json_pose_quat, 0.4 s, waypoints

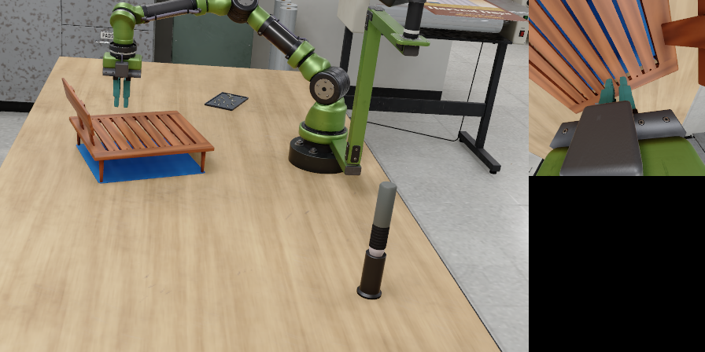R 534 -33 130, 1 0 -100, 100 1 1, 12. Camera 432 1802 748, -14 -90 -40, -99 11 10
{"arm": {"position": [0.534, -0.033, 0.130], "rotation": [0.005, 0.703, 0.711, 0.002], "gripper": 0.012}}

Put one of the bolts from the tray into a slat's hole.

{"arm": {"position": [0.458, -0.153, 0.135], "rotation": [-0.004, 0.856, 0.517, 0.008]}}
